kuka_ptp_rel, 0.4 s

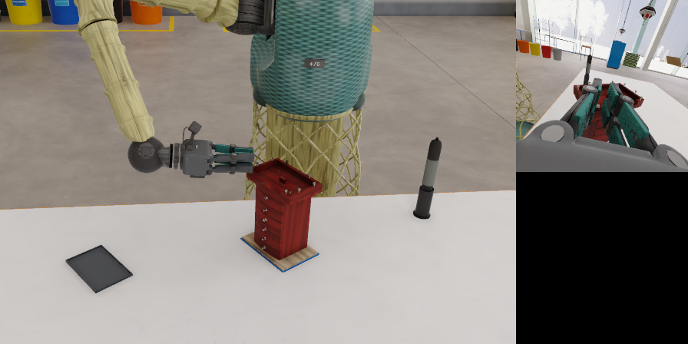R joints 120 45 22 104 -145 67 44, 656 -170 237, -17 98 -9, 98 16 -7, 13. Torso joints 663. Base. Camera 1823 -93 854, -87 -4 -49, -6 100 3

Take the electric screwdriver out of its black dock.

PTP_REL {A1 5.67, A2 0.62, A3 -1.06, A4 5.57, A5 1.52, A6 -7.95, A7 1.32}
GRIP(53.2)
